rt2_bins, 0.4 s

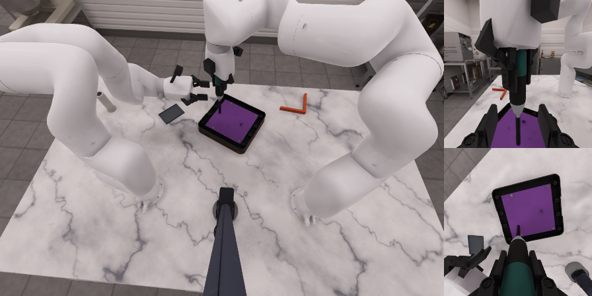R 426 56 275, 1 0 -100, -65 -76 -1, 34. L 425 122 229, 0 -100 0, -100 0 0, 60. Camera -98 5 787, 44 4 -90, 8 -100 0

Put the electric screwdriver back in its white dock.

0 128 128 128 128 128 128 255 127 109 130 128 128 128 82
